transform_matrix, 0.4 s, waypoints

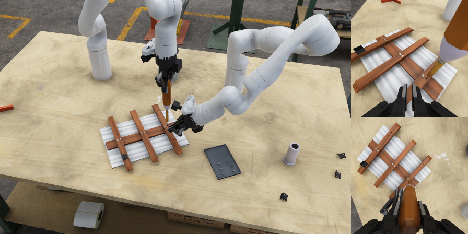R 357 81 249, 1 0 -100, -98 21 -1, 30. L 411 118 81, -13 -68 -72, -99 15 4, 8. Camera 1254 307 1014, -69 -15 -71, -21 98 0
right matrix: -0.211 -0.977 0.010 0.357 -0.977 0.211 0.004 0.081 -0.006 -0.009 -1.000 0.249; gripper: 0.030
left matrix: -0.082 -0.988 -0.128 0.411 -0.715 0.148 -0.683 0.118 0.694 0.036 -0.719 0.081; gripper: 0.008

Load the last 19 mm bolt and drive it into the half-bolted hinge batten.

right matrix: -0.211 -0.977 0.009 0.357 -0.977 0.211 0.003 0.081 -0.005 -0.009 -1.000 0.242; gripper: 0.000
left gripper: 0.009
